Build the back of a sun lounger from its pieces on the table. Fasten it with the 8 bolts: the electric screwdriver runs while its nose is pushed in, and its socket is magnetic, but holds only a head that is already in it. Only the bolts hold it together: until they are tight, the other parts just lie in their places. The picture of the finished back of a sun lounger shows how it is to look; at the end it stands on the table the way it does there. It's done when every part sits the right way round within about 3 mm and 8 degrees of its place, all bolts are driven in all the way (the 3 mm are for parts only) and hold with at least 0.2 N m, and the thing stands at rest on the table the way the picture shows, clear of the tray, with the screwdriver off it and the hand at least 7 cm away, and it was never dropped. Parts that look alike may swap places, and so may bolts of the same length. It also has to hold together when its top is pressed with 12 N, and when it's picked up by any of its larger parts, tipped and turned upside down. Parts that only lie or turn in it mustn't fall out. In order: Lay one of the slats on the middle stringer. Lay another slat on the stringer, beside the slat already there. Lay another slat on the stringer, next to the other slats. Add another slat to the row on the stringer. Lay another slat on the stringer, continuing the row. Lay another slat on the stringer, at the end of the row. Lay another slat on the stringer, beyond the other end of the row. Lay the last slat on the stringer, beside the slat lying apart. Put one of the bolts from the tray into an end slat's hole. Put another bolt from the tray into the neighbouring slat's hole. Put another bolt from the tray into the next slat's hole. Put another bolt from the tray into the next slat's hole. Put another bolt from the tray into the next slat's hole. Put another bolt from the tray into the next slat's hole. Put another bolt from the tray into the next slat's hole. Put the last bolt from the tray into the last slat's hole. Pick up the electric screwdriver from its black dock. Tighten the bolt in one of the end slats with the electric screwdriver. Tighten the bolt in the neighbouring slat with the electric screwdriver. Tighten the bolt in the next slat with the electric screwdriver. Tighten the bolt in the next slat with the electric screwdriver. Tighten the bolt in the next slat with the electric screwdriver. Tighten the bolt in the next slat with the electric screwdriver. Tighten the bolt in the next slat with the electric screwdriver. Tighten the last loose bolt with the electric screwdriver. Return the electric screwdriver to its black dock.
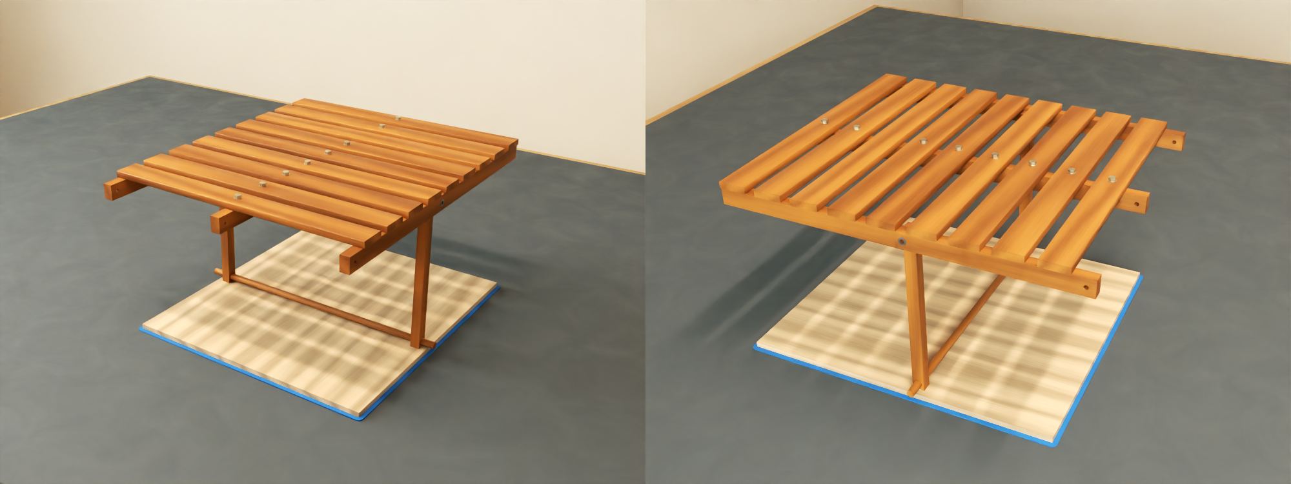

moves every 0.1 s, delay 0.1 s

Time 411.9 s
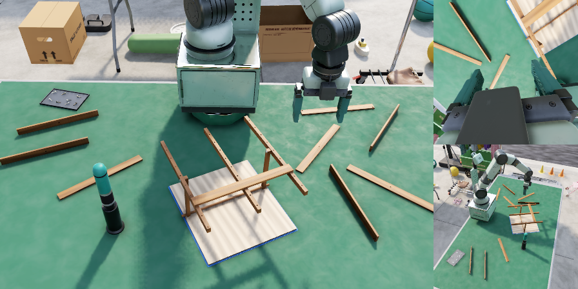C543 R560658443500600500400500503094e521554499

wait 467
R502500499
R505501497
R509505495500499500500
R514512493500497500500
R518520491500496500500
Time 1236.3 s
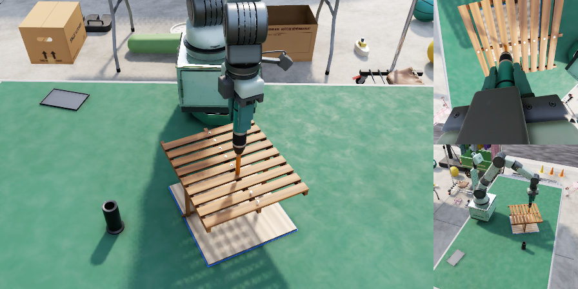C543 R511643421500600500458500591031e505552496

R507490487
R510494482
R511496478
R511497477
R509499480
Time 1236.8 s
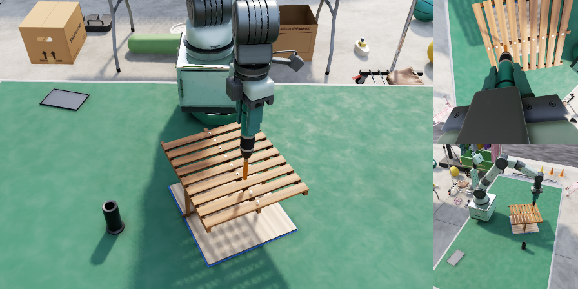C543 R516639413500600500458500591031e507555491

R507500484
R504501490
R502502495
R501502498
R500501500
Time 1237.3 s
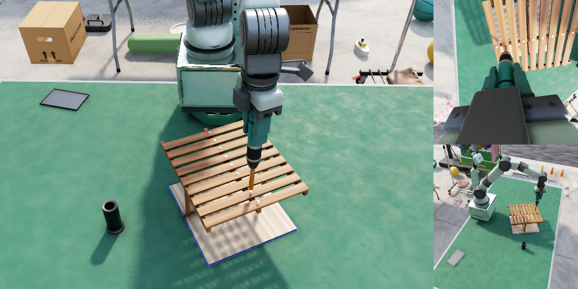C543 R518640407500600500458500591031e509560485

hold
hold
R500499500
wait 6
R501501500
R501504500
R501506500
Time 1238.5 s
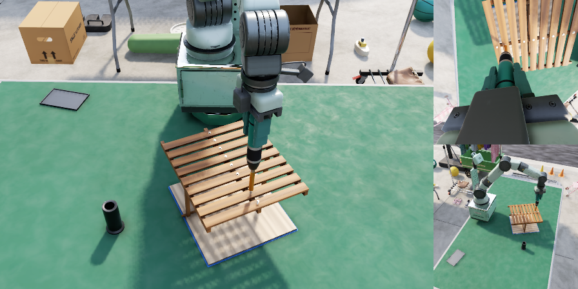C543 R518641407500600500458500591031e509560485

R500506500
R500506500
R500507500
R500507500
hold
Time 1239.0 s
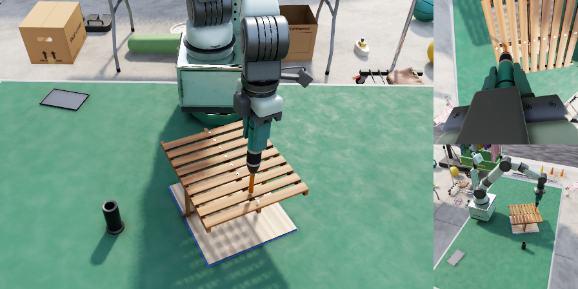C543 R518643407500600500458500591031e509561484

R500505500
R500506500
R500507500
hold
hold
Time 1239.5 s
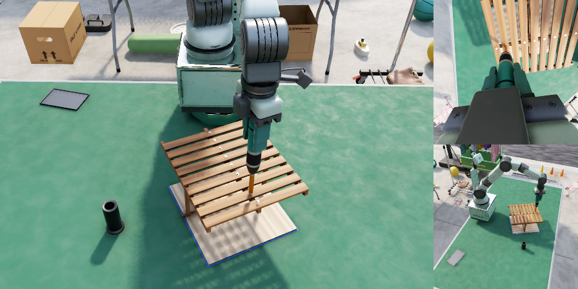C543 R518644407500600500458500591031e509561484

R501507500
hold
R500507500
R500508500
hold
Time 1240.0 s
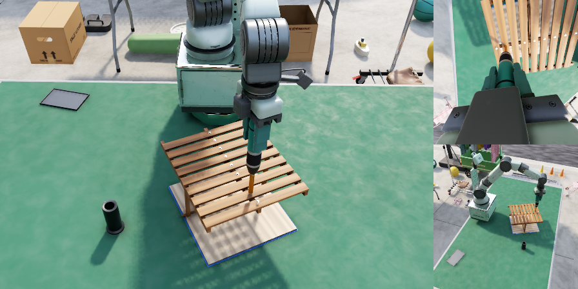C543 R518644407500600500458500591031e509561484

hold
hold
hold
hold
hold
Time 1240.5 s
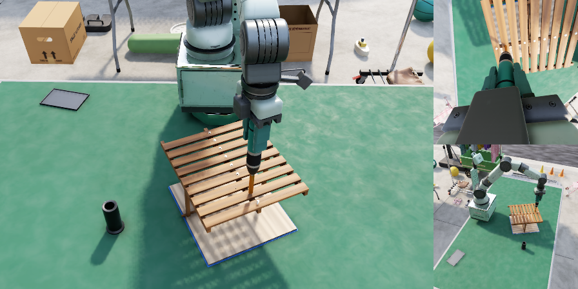C543 R518644407500600500458500591031e509561484

hold
hold
R500508500
hold
hold
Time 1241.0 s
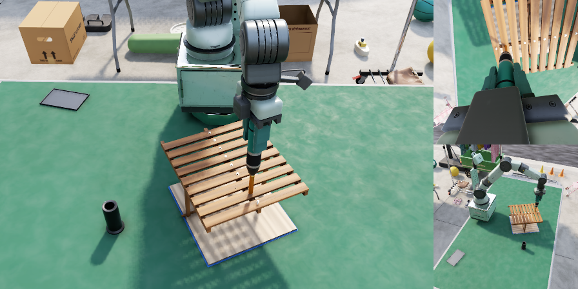C543 R518644407500600500458500591031e509561484

hold
hold
hold
hold
hold
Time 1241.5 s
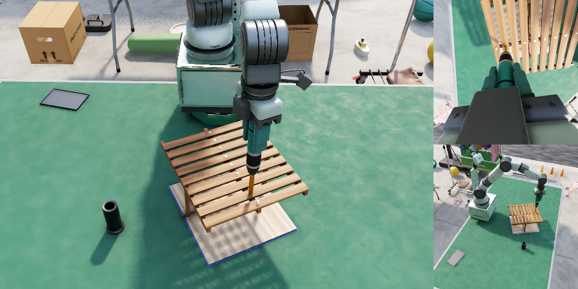C543 R518645407500600500458500591031e509561483

R501508500
hold
hold
hold
hold
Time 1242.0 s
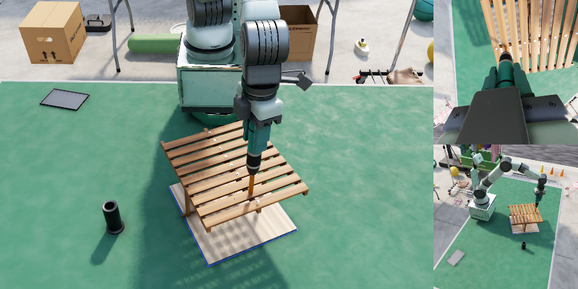C543 R518645407500600500458499591031e509561483

hold
hold
R500508500
hold
hold
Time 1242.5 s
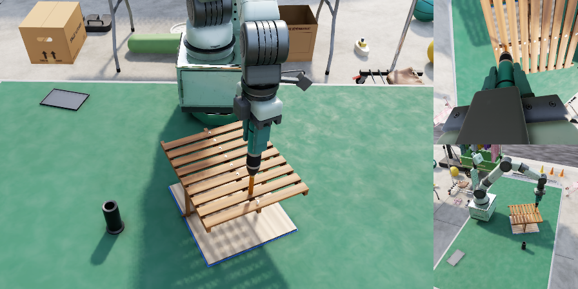C543 R518645407500600500457500590031e509561483

hold
hold
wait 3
Re506501501
hold
hold
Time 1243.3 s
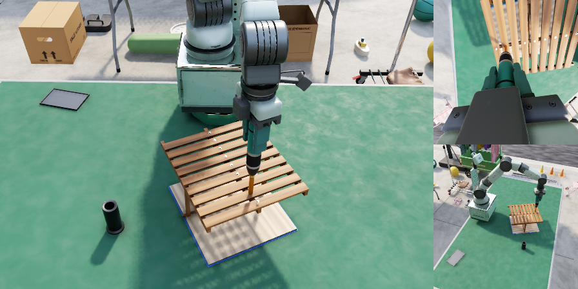C543 R518645407500600500458500591031e510561483

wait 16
R501506500
R501503501
R500498500
R500492500
R501489496500500500500
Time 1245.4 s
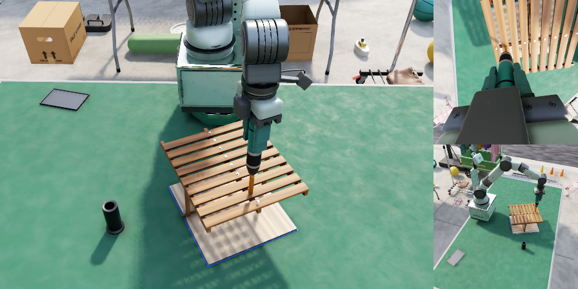C543 R518644407500600500458500591031e510561484

R504486492
R506490488
R508495484
R507498486
R504501492499500499500
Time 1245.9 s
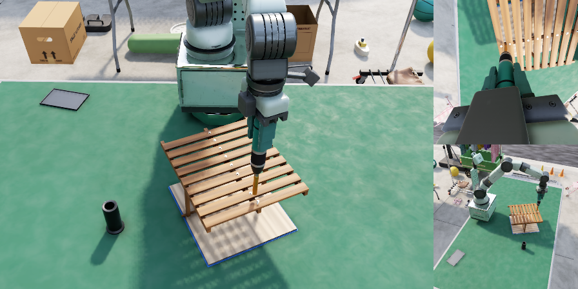C543 R521640401500600500458500591031e512565480

R502502496
R500502499
R500501500
hold
hold
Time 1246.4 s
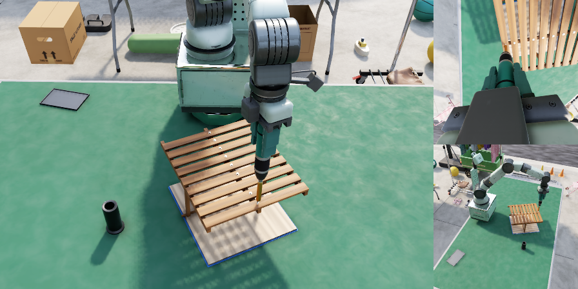C543 R522641400500600499458501591031e512566479

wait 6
R500501500
R499504500
R499506500
R500506500
R500507500
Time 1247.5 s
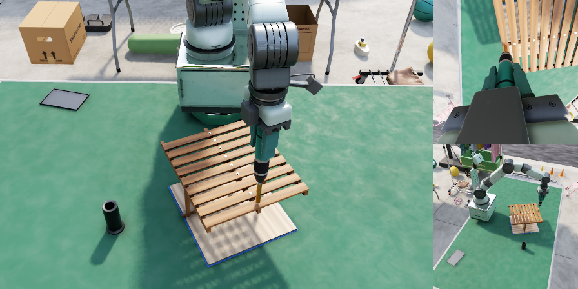C543 R521643400500600499458501591031e512566479

R501508500
hold
R501505500
R500506501
R500507501
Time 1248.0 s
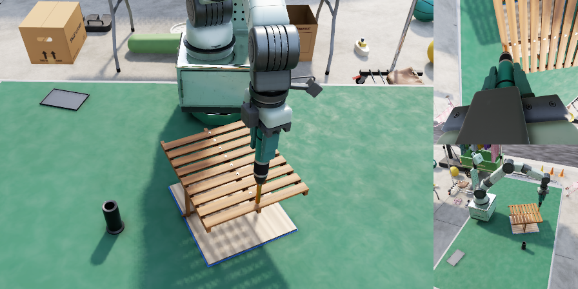C543 R522644400500600499458501591031e512566479

hold
hold
R501507500
hold
hold
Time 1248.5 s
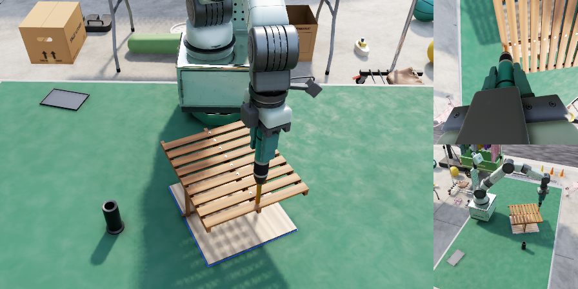C543 R522644399500600499458501591031e512566479

R500508501
hold
hold
hold
hold
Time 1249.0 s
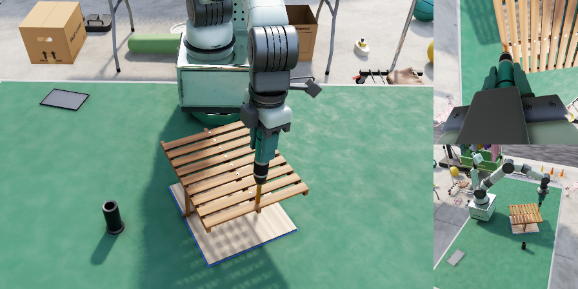C543 R522644400500600499458501591031e512566479

hold
hold
hold
hold
R500508500
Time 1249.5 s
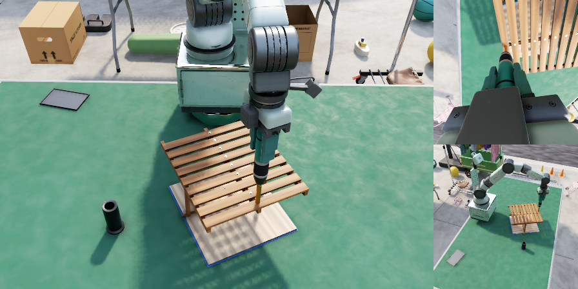C543 R522644400500600499458501591031e512566479

hold
hold
R501507501
hold
hold
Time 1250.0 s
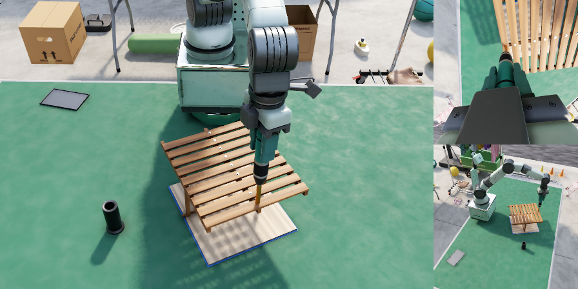C543 R522644400500600499458501591031e512566479

R500507500
R500508500
hold
hold
hold
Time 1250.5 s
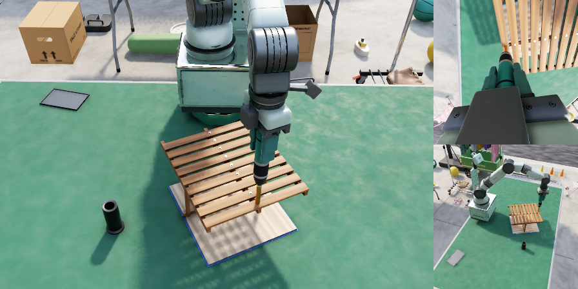C543 R521645399500600499458501591031e512567478

hold
hold
hold
hold
hold
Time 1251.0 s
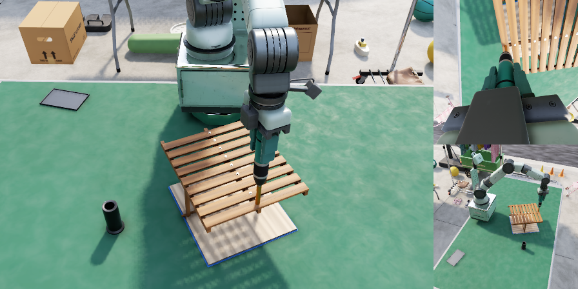C543 R521645399500600499458501591031e512567478

hold
R501507501
R500508501
hold
R500508500501501500500
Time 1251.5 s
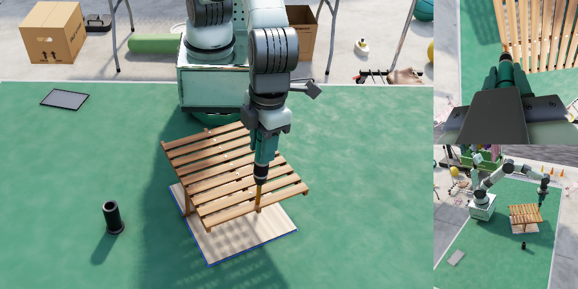C543 R522645400500600499458501591031e512566479

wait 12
R500507501
R500505501
R500502501
R499497501
R496491502
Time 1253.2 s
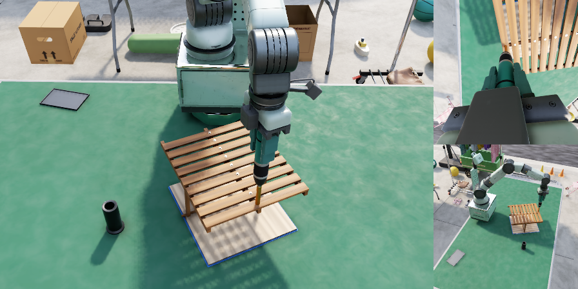C543 R522644399500600499459501591031e512566479

R490486503
R481478504
R471478505500501501500
R462481507
R453486509500502500500
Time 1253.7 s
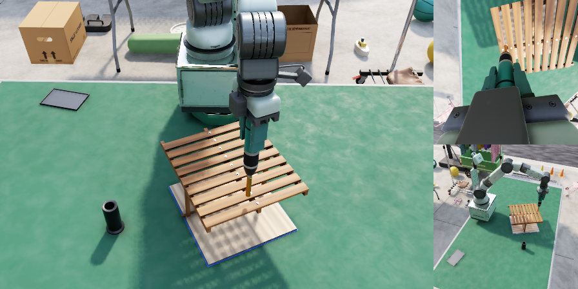C543 R514637401500600500459500591031e509563481

R447491510
R445496510500501500500
R444499509500501500500
R444506509500502500500
R446511509
